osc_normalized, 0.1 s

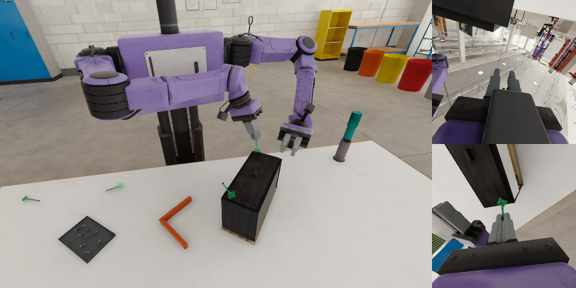R 316 207 974, 23 35 -91, -80 -46 -38, 4. L 448 242 993, 67 -74 6, 74 66 -8, 20. Base. Camera 824 -102 1334, -79 25 -56, 33 94 -4

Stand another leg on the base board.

[0.000, 0.000, -0.019, 0.000, 0.000, 0.000, 1.00, 0.000, 0.000, 0.000, 0.000, 0.000, 0.000, 0.58, 0.000, 0.000, 0.000]
